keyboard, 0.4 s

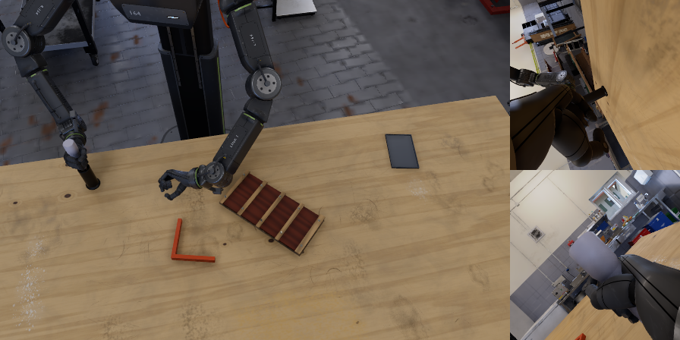R -493 1033 705, 87 -7 -49, -50 -13 -86, 0, tips 29 54 85, 17 31 60, 5 30 60, -8 25 56, -18 24 55. L -278 1108 637, -73 42 -55, 58 -6 -81, 4, tips 15 -27 90, 15 -52 92, 5 -36 62, -9 -34 56, -18 -33 50. Base. Camera 1200, 1 84 55, 100 -1 0

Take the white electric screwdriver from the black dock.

R> r51 little -1 -1 1
